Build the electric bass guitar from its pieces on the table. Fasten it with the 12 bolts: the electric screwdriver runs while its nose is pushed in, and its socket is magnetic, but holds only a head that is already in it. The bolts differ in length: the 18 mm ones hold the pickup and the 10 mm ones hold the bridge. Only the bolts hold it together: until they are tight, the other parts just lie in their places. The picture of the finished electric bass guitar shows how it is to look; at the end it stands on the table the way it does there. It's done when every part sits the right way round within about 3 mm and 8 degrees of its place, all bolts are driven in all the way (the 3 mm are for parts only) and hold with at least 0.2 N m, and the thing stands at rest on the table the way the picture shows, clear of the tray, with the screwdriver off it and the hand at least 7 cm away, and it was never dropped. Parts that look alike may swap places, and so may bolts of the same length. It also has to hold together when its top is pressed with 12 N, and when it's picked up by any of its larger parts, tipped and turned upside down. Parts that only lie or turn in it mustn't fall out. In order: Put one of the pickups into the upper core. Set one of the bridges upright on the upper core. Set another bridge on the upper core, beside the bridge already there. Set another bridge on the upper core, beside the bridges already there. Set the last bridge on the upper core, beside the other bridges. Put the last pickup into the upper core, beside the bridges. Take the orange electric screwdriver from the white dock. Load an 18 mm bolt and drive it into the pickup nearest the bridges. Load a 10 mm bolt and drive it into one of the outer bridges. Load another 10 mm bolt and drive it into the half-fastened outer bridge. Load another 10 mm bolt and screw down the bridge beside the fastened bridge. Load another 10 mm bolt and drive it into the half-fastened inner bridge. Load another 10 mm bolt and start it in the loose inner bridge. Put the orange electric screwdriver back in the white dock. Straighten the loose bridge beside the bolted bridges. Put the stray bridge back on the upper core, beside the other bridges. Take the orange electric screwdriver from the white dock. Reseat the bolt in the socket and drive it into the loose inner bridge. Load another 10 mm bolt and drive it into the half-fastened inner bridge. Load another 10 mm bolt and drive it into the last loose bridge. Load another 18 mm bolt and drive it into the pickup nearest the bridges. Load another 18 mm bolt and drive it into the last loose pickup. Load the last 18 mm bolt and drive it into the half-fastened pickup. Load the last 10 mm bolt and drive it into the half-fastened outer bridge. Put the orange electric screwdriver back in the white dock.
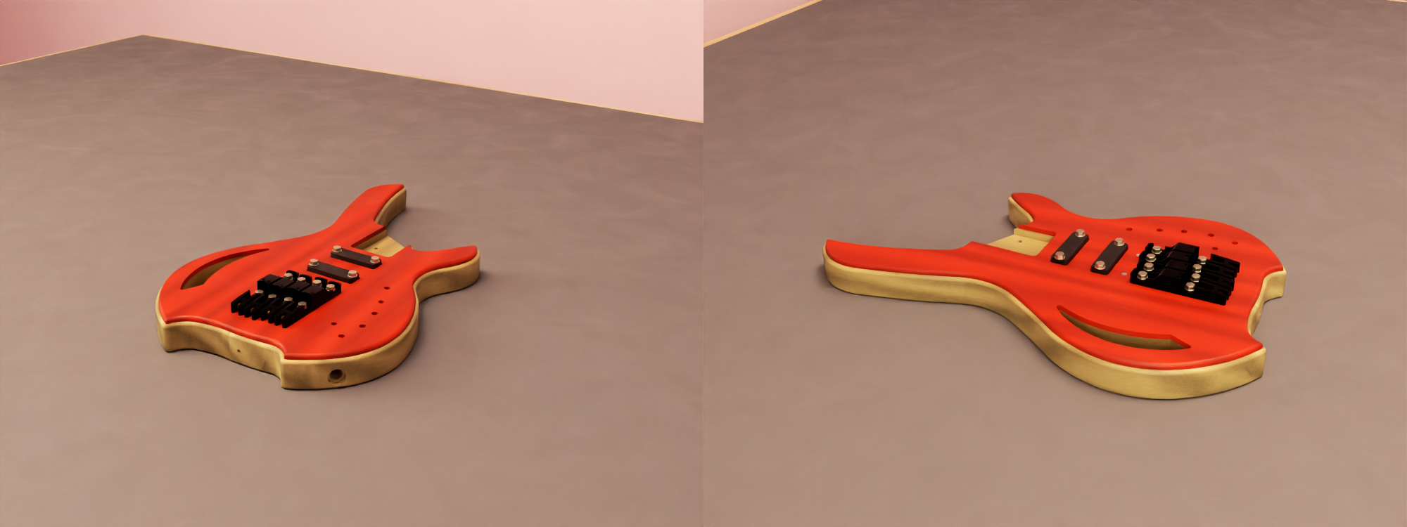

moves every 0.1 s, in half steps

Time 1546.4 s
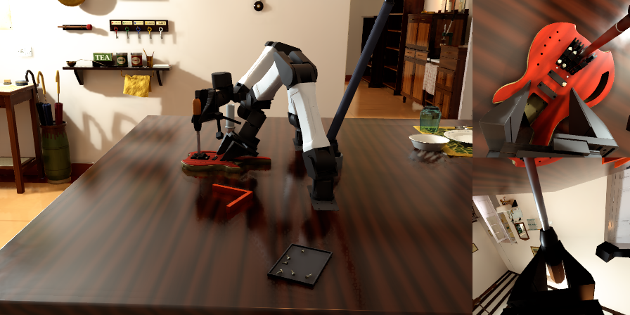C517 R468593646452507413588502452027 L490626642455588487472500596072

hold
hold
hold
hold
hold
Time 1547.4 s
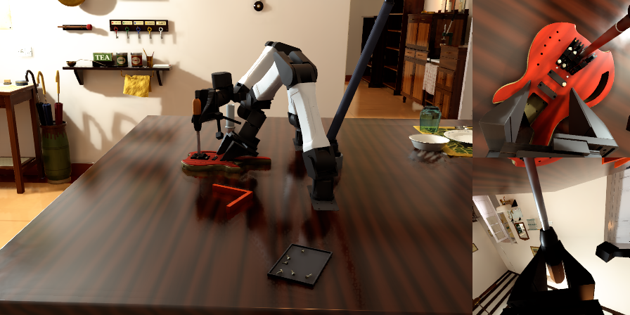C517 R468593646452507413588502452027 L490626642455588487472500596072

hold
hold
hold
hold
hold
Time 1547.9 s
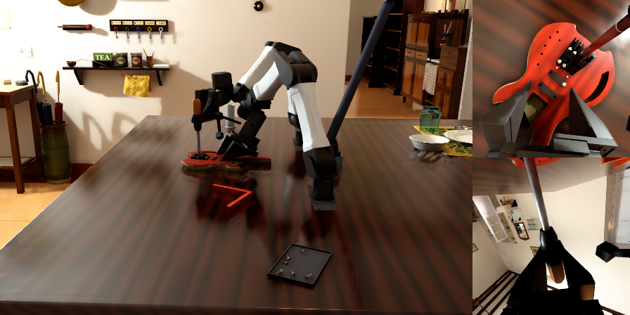C517 R468593646452507413588502452026 L490626642455588487472500596072

hold
hold
hold
hold
hold
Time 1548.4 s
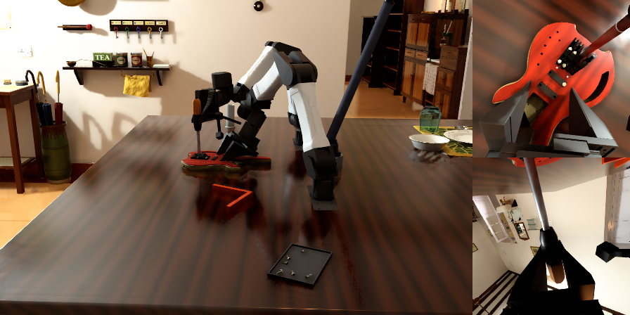C517 R468593646452507413588502452027 L490626642455588487472500596072

hold
hold
hold
hold
hold
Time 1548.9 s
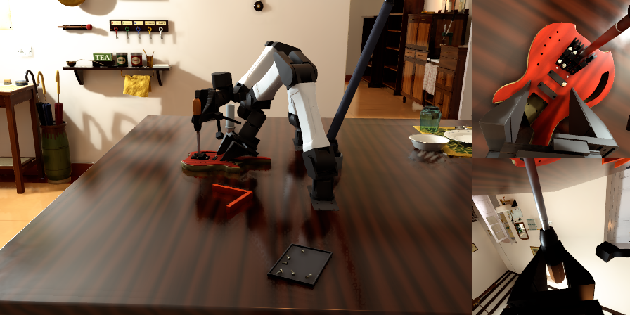C517 R468593646452507412588502452027 L490626642455588487472500596072

hold
hold
hold
hold
hold
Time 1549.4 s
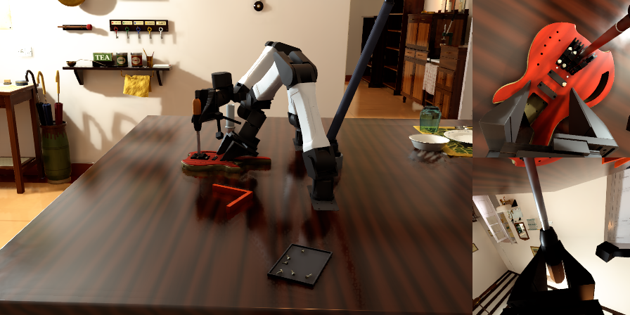C517 R467592646452507413588502452027 L490626642455588487472500596072

hold
hold
hold
hold
hold
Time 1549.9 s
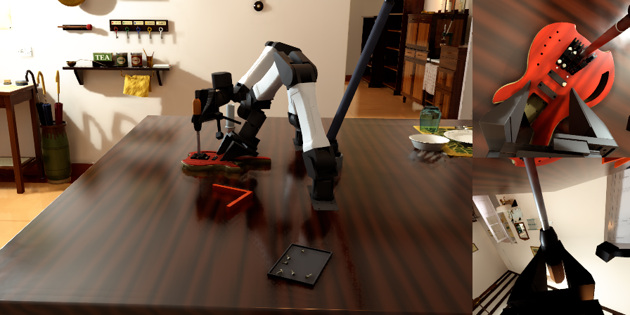C517 R468592646452507413588502452027 L490626642455588487472500596072

hold
hold
hold
hold
hold
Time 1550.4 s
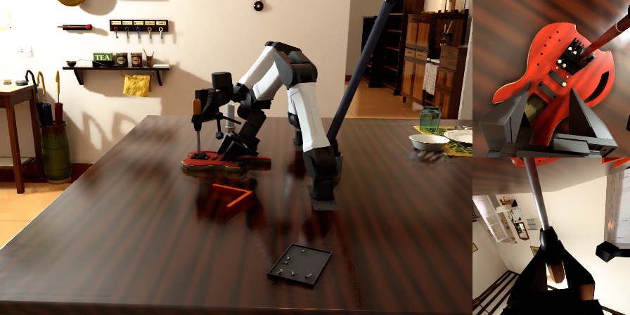C517 R468592646452507412588502452027 L490626642455588487472500596072

hold
hold
hold
hold
hold
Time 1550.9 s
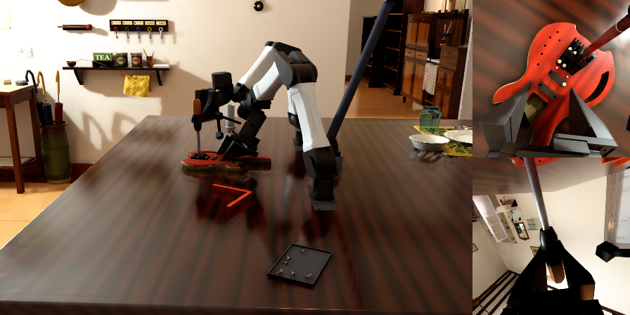C517 R467592646452507413588502452027 L490626642455588487472500596072

hold
hold
hold
hold
hold
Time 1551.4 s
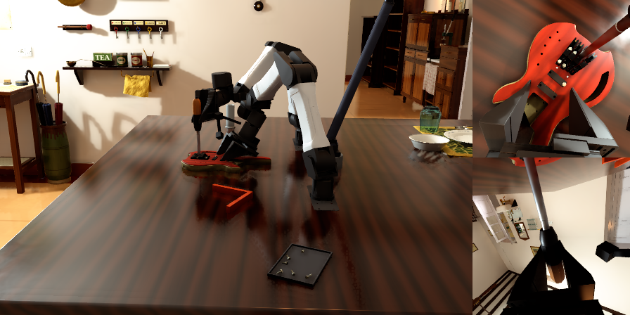C517 R468592646452507413588502452027 L490626642455588487472500596072

hold
hold
hold
hold
hold
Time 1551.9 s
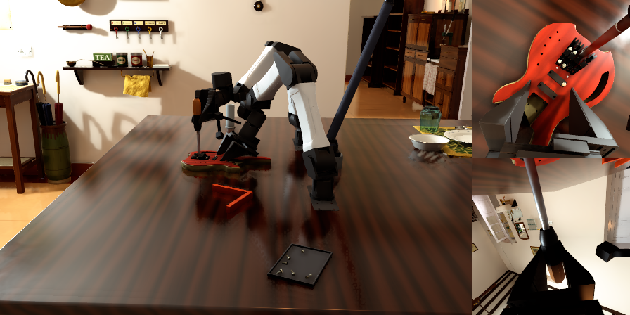C517 R468592646452507413588502452027 L490626642455588487472500596072

hold
hold
hold
hold
hold
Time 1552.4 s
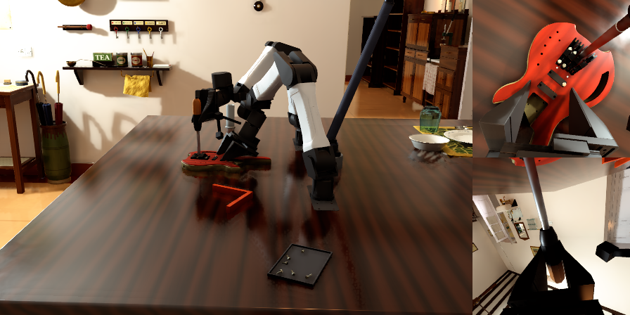C517 R468592646452507412588502452027 L490626642455588487472500596072

hold
hold
hold
hold
hold
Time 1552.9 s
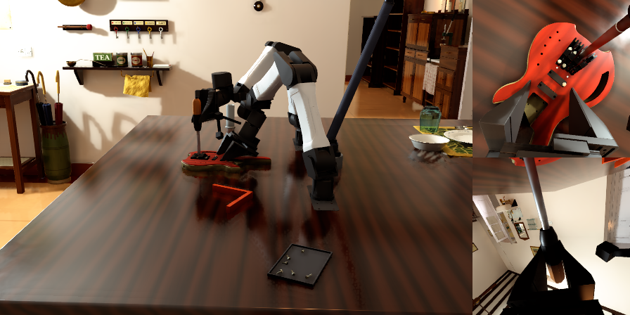C517 R468592646452507412588502452027 L490626642455588487472500596072

R488426492
R488422492
R488420492486496534500
R490416490
R490412490485496536500
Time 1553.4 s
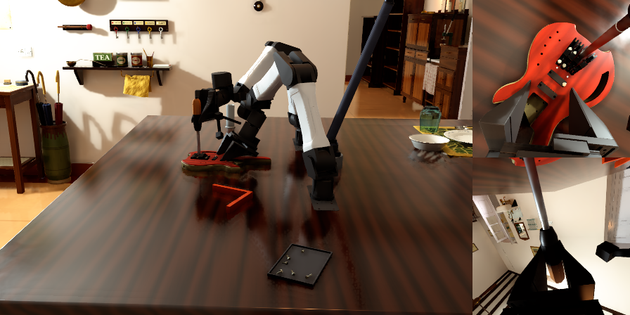C517 R467592646452507413588502452027 L490626642455588487472500596072

R492412490485494539500
R492414490485492539500
R494416488487488537500
R496418485488484538500
R499420484488480538500
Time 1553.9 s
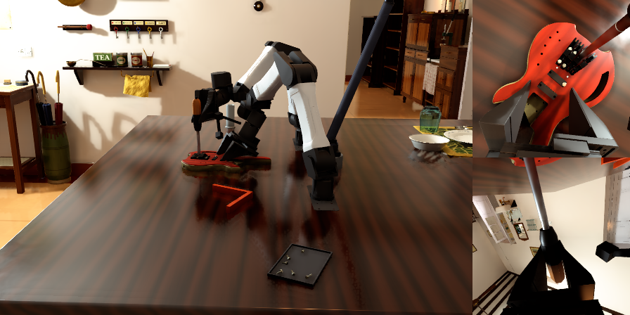C517 R467592646453507412588502453027 L490626642455588487472500596072

R499422487488480538500
R499424487488478538500
R499426487489478536500
R500426486489478536500
R502428487489478536500
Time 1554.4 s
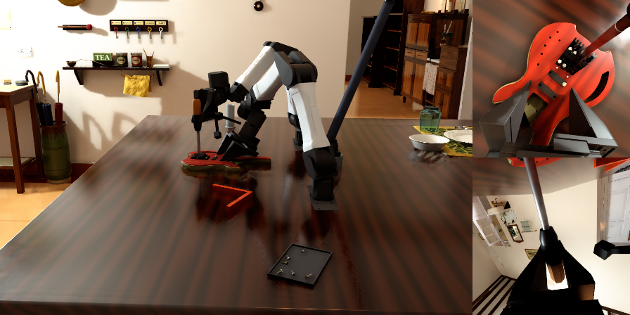C517 R467592646459507409591503459027 L490626642455588487472500596072

R502430487489478536500
R501432488491478535500
R501432488489478534500
R501434488489478534500
R501434488491478535500
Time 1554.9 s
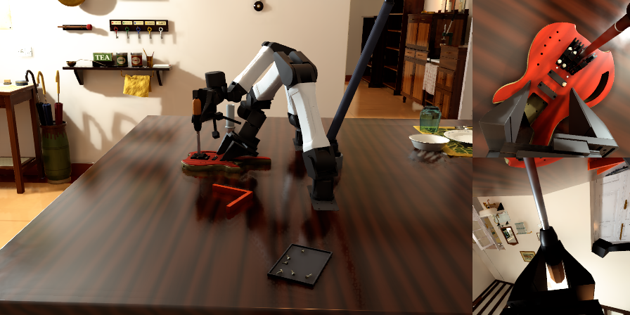C517 R468592646466507406594502466027 L490626642455588487472500596072

hold
R498434489
R497434491
hold
hold
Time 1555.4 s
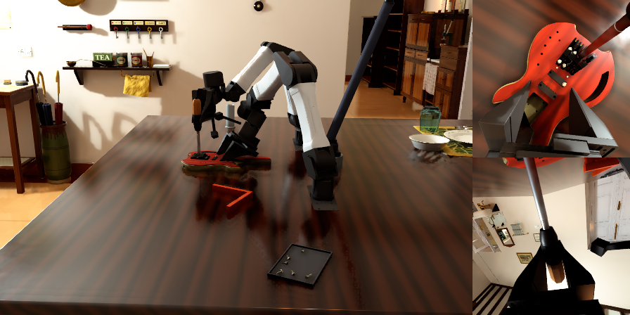C517 R468592645470508405595503470027 L490626642455588487472500596072

hold
hold
hold
hold
hold
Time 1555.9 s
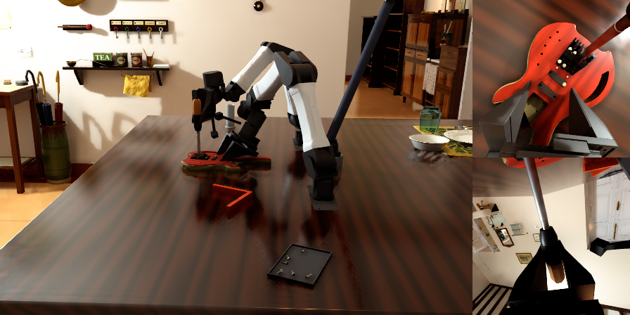C517 R468592645470508405595503470027 L490626642455588487472500596072

hold
hold
hold
hold
hold
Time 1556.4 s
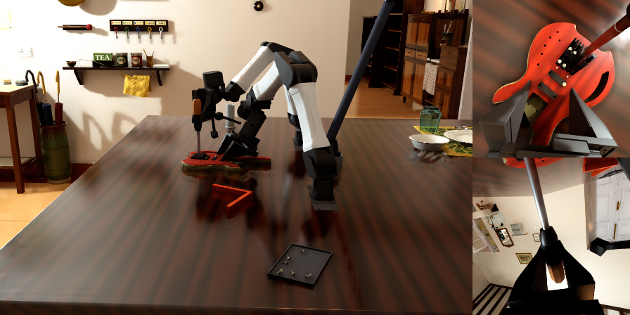C517 R468592645470508405595503470027 L490626642455588487472500596072

hold
hold
hold
hold
hold
